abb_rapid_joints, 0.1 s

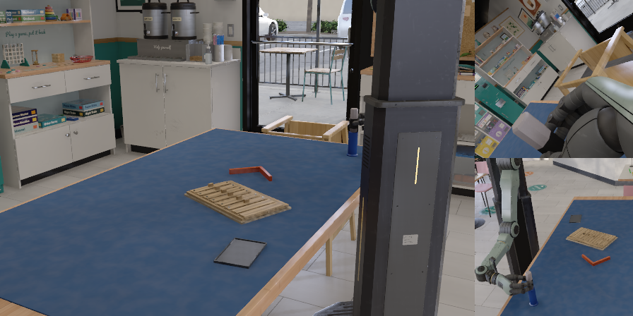R joints 40 15 65 80 -85 -12, 585 -84 148, 9 98 -18, 99 -10 -8, 23, tips 17 35 148, 31 76 150, 9 78 149, -14 52 67. Torso joints 705. Base. Camera -1552 682 637, 95 -12 -28, -12 -99 -1
MoveAbsJ [39.8,14.7,65.1,79.9,-84.9,-11.8], vmax, fine, tool0;
g_MoveTo 22.8;
Set_thumb [17.5,35.2,148.2];
Set_index [30.8,76.2,149.8];
Set_middle [9.1,78.0,149.3];
Set_ring [-14.2,51.5,67.0];
Set_torso [705.5];
Set_base [0.0,0.0,0.0];

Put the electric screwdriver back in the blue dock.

MoveAbsJ [39.8,14.7,65.3,79.8,-84.9,-11.7], vmax, fine, tool0;
g_MoveTo 23.3;
Set_thumb [17.4,34.3,148.1];
Set_index [30.9,77.0,149.7];
Set_middle [9.1,78.8,149.3];
Set_ring [-14.3,51.6,67.0];
Set_base [-0.3,0.0,0.0];
